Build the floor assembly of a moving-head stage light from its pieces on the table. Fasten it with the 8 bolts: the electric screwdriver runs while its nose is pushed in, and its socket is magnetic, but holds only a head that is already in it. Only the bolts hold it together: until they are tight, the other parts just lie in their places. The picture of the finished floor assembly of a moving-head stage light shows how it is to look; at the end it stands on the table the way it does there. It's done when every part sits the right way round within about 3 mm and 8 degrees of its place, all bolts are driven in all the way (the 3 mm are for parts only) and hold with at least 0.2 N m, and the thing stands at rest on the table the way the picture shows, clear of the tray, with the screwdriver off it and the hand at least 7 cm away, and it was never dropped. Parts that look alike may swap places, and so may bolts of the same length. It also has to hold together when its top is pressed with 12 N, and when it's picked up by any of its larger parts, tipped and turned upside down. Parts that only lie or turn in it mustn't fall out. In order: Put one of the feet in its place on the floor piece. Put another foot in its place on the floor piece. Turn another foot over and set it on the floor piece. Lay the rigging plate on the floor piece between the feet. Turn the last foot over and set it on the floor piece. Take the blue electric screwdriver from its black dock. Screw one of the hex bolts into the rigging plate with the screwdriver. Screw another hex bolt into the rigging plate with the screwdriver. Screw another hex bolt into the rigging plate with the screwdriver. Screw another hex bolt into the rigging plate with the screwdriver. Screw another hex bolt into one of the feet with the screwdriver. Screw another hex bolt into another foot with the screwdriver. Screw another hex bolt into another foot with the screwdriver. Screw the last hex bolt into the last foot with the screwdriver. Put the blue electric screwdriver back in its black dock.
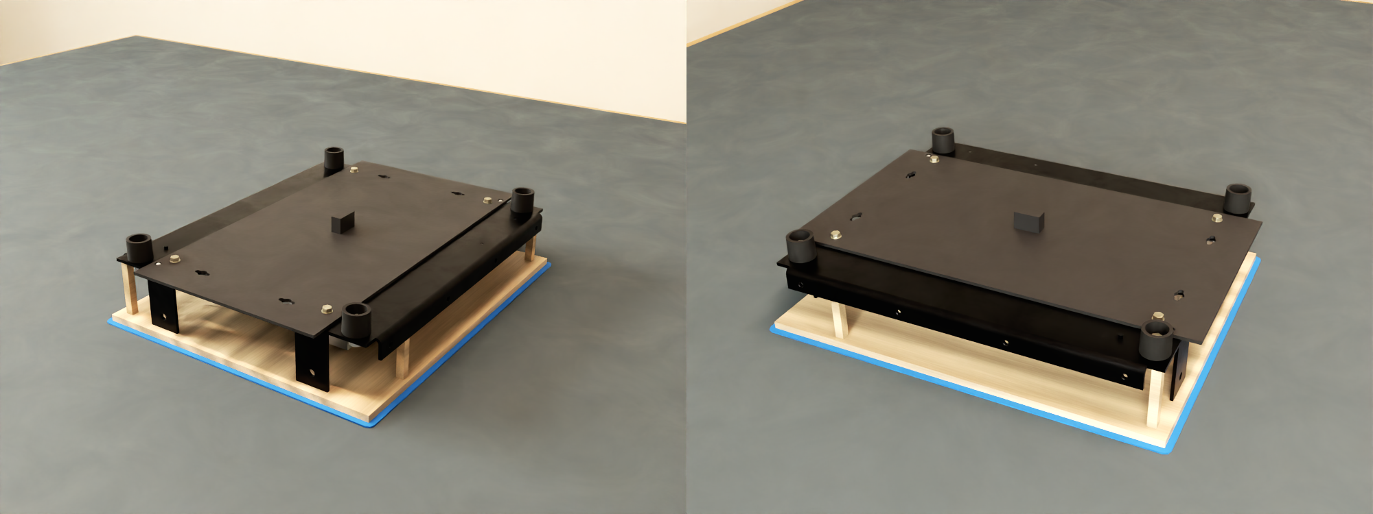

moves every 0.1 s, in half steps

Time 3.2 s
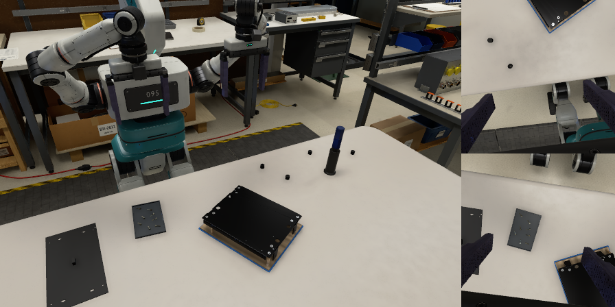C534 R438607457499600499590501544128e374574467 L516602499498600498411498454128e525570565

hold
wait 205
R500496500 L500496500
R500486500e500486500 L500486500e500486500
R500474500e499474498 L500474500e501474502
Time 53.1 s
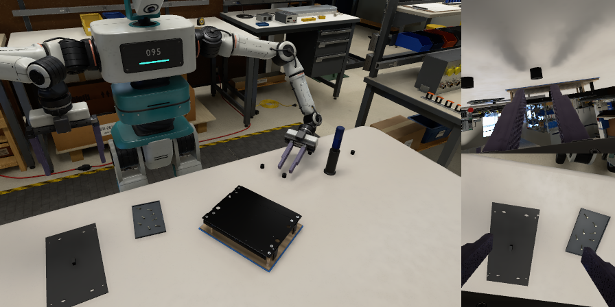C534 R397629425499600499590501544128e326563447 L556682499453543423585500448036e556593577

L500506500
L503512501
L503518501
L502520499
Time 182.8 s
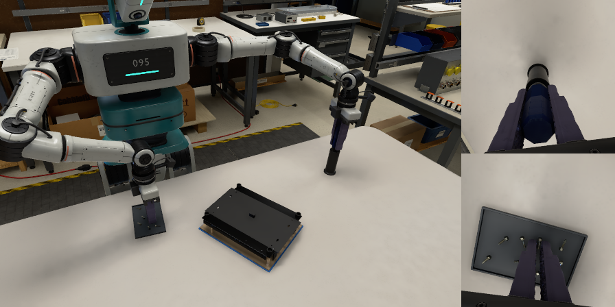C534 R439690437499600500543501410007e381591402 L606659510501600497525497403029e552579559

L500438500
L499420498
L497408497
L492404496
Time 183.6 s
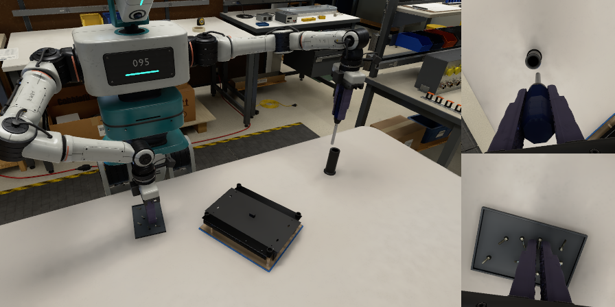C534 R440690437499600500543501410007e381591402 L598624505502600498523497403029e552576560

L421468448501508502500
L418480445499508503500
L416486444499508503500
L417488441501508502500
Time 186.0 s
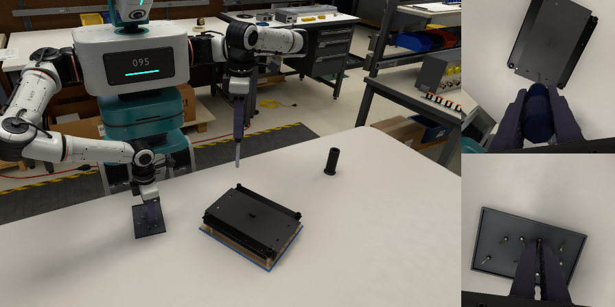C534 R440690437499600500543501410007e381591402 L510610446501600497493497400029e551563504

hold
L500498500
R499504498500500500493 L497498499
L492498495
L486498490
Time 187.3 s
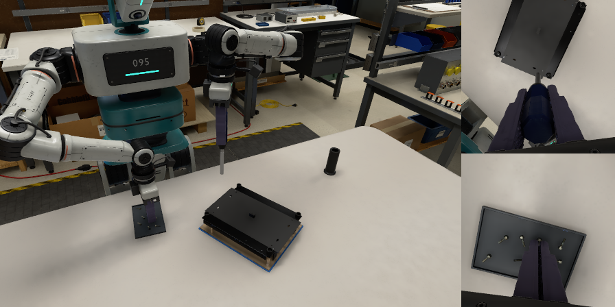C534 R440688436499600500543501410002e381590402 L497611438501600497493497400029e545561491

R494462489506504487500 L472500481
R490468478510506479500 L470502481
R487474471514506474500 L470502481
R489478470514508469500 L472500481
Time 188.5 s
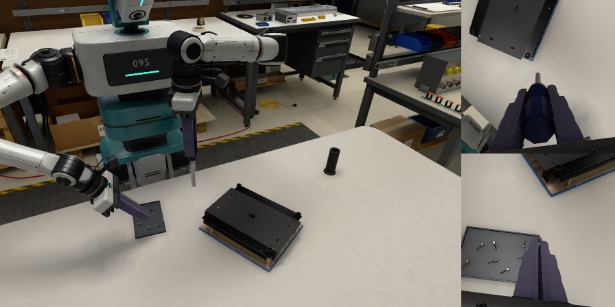C534 R442671422560577521530502405002e333589411 L478612425501600497493497400029e530559474

R529472485509504467500 L471500479
R531472486509502467500 L472500481
R531470485508502465500 L472500482
R528468483508502465500 L472500482
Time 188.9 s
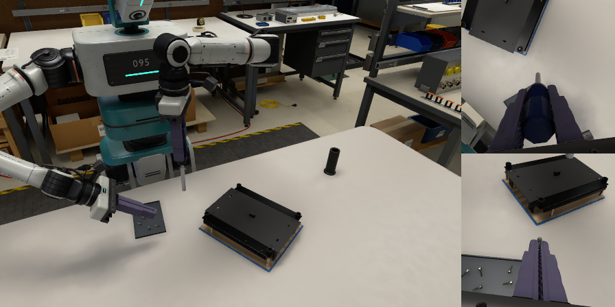C534 R449664419578558524528502404002e329596415 L471612420501600497493497400029e524559470

R524468483510500464500 L470500481
R522470484510500464500 L470500481
R517472483508500465500 L469500479
R515472484507502468500 L469500479
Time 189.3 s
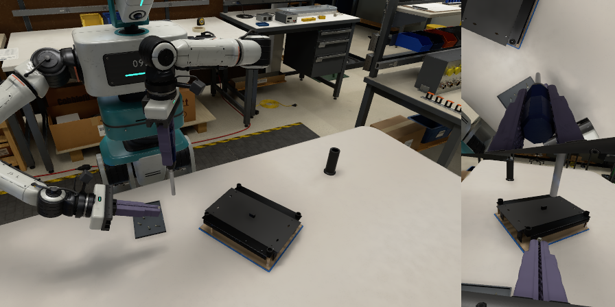C534 R454657415590534528529502404002e328608421 L465613416500600497493497400029e517559465

R512476487507502472500 L469500479
R509482490505500479500 L475504484
R506488493503500486500 L486512490
R505494496502500493500e506506500 L494514496
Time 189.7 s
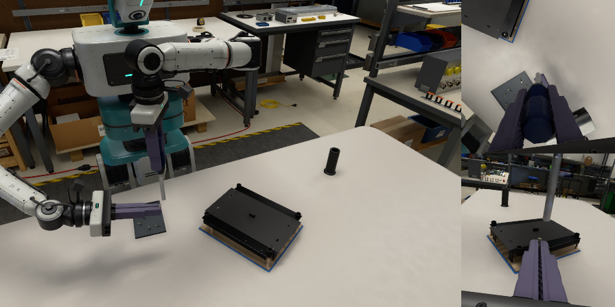C534 R456653412594517528529502404002e330616424 L459614412501600497493497400029e512559462

R504496499501500497500 L499510498
L500506500
L500504500
hold
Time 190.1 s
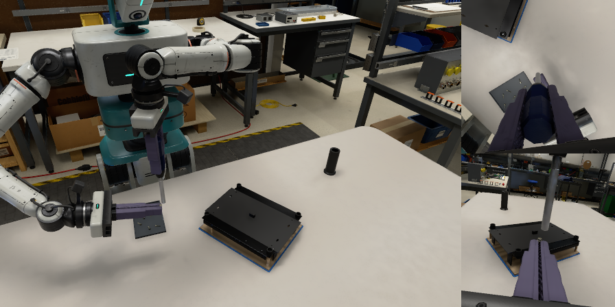C534 R456653412595516528528502404002e330616424 L459616412500600497493497400029e512560462

hold
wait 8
L496502501
L492504503
L491506503
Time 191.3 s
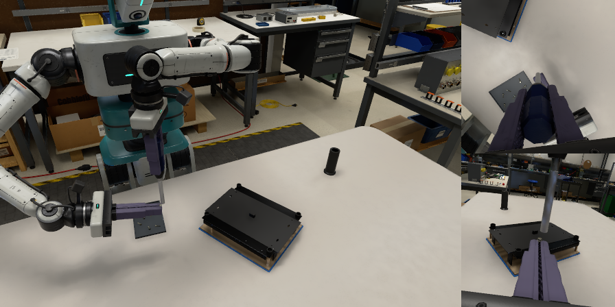C534 R456653412595516528529502404002e330616424 L458617412500600497493497400029e512561462

L491506503
L492506503
L494502502
L498502501
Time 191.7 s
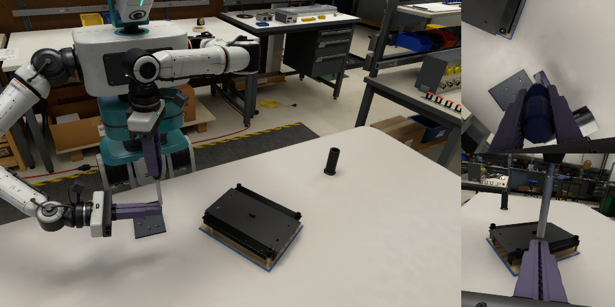C534 R456653412595516528529502404002e330616424 L457618413501600497493497400029e511561461

L498502501
L500504500
L501506502500498500500
L501506502500486500500
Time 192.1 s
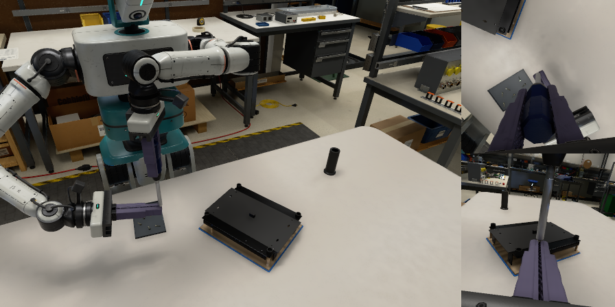C534 R456653412595516528529502404002e330616424 L457619413500600497494497400029e511562461

R499496498501500497500 L503506501502466499500
L502504499502434499500
L501504502502406499500
L501502502502394499500
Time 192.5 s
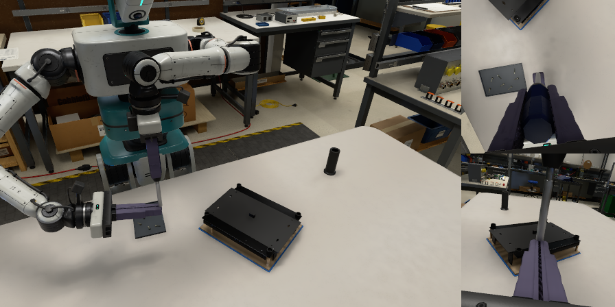C534 R456653412595515529529502404001e330616424 L456620413501600497540497408029e511561462

L503502501502394499500
L503502501502394499500e499484504
L503502501502392499500
L501502502502392499500
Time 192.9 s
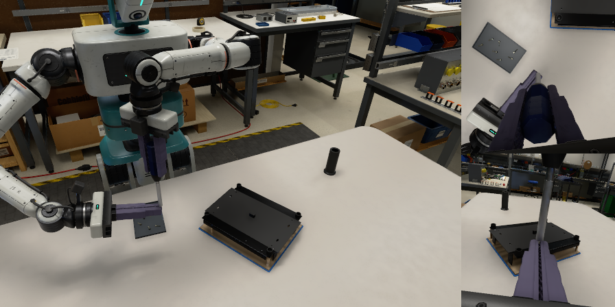C534 R456653412595515529529502404001e330616424 L455620412502600499594498466029e511558462

L501502502502394499500
L501502502502404499500
L501502502502424499500
L501502502502486499500
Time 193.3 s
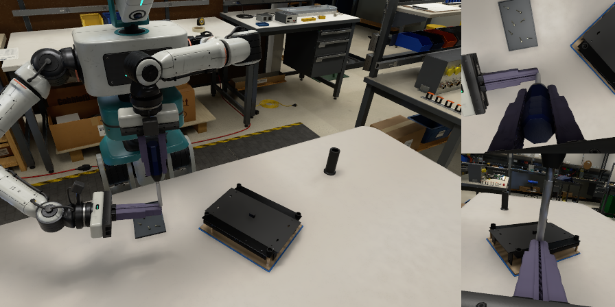C534 R456653412595515529529502404001e330616424 L455620411502600501593498536029e511555463

L501502502502552499500
R500498500 L500502500502588499500
L498502501502604499500
L498502501500610500500
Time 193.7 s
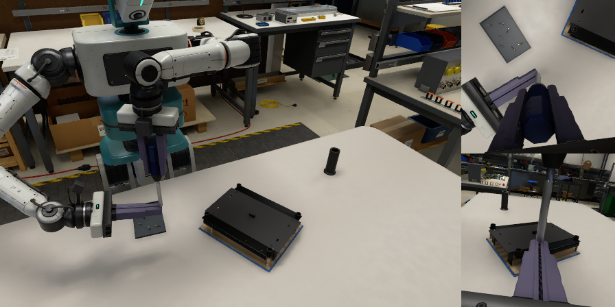C534 R456653412595515529529502404001e330616424 L455620411502600500598498482029e511557462

L499502503500610500500
L499502503500610500500
L499502503502610499500
L499502503502610499500
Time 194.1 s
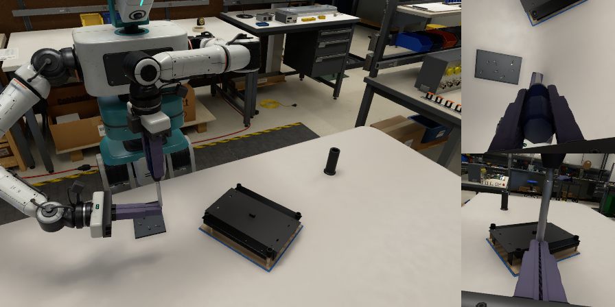C534 R456653412595515529529502404001e330616424 L456620413502600497553497415029e511560462

L501502502502604499500
L501502502502578499500
L501502502502550499500
L501502502502524499500
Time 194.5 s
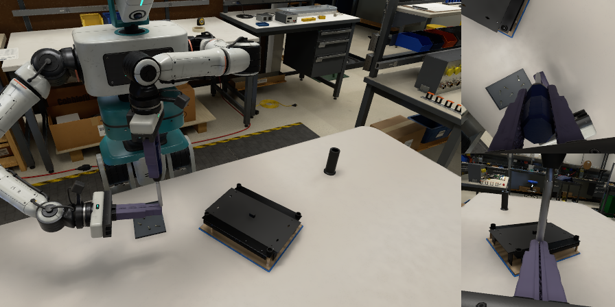C534 R456653412595515529529502404001e330616424 L457620413500600497496497400029e511562461

hold
hold
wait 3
R500498500500500500515
R500498500500500500512 L501498502
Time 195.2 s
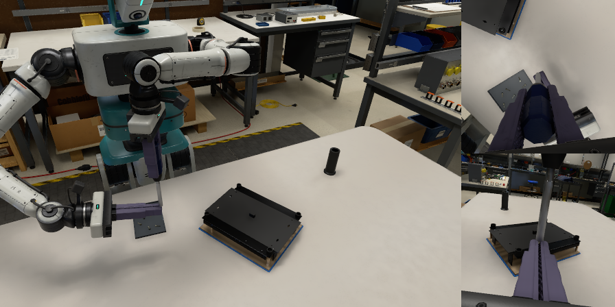C534 R456653412594516529529502404002e330616424 L457620413500600497494497400029e512562461

hold
L499496503
hold
L499494498
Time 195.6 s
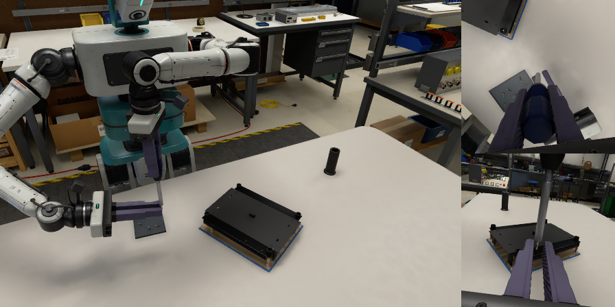C534 R456652412595515529529502404014e330616424 L457620413501600498494498400029e511562461

hold
hold
R495500498 L500492500
R477498496 L501478502
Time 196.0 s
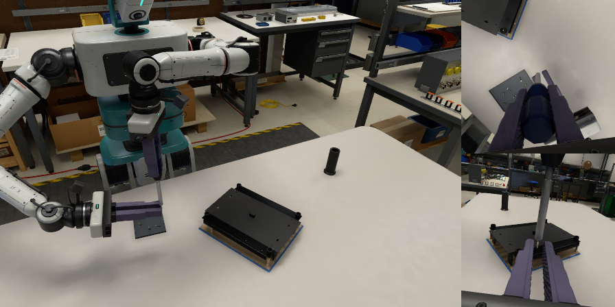C534 R456653412595515529529502404014e330616424 L457619413501600498494498400029e511562461

R464498494499500503495 L508470510
R465504502496500512500 L529488528
R475514513493500522500 L551510545
R485524523492500531504 L562524554
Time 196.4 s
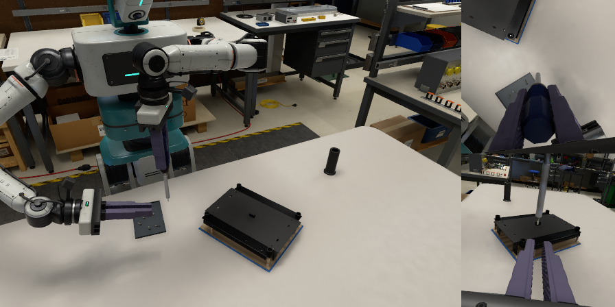C534 R449654413593524528528502404007e324610425 L463617418501600497494497400029e519561465

R486530526490500536500 L565528555e573512548
R483528523490498536500 L566530557
R478528521490498536500 L566526559
R471528519490496536500 L569526560
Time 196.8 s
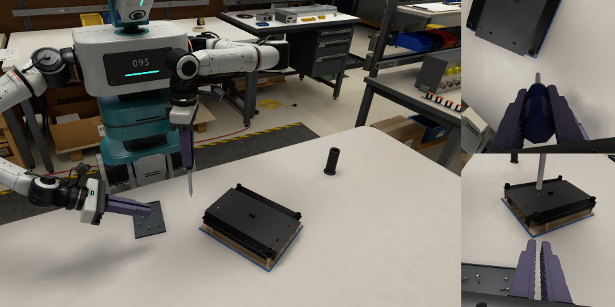C534 R445661418582551525528502404008e323599421 L478623431500600497494497400029e534564477

R466526519490494536500 L569526560500502500500
R461528516490494536500 L567528561
R461528514489494534500 L567530561502500499500
R465526515488488532500e518476480 L566532559
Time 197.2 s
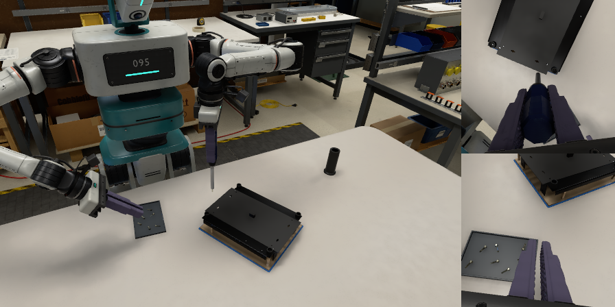C534 R437666421565572523532501405008e324591418 L493630444500600496493496400029e547569494

R469524515488484532500 L566530557e539514584
R474522516486482531500 L564530560
R477522519487478528500 L559528557
R483520519486478526500 L546528545
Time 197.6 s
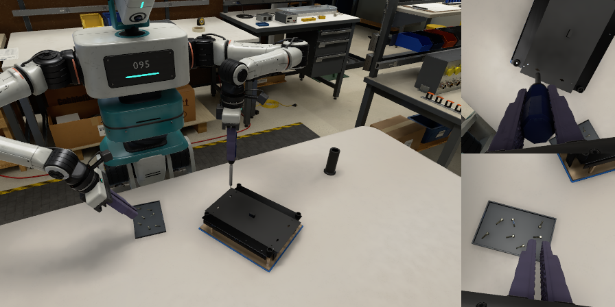C534 R430671425544587522545501411008e330589413 L507637457500600497493497400029e555574513

R489520521486478526500 L532528529
R497520527484478527500 L517524513
R507520531484478525500 L506518504
R517518534481478524500 L501512502
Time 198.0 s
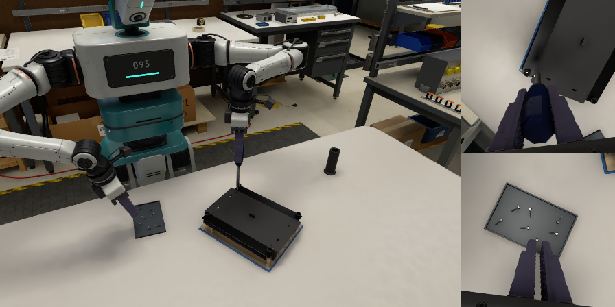C534 R430676430523596517559500419008e344589406 L511643461501600497493497400029e556576519

R522518537481478524500e611498470 L500506500
R527516539480480522500
R528516537482480520500
R522520530485484516500
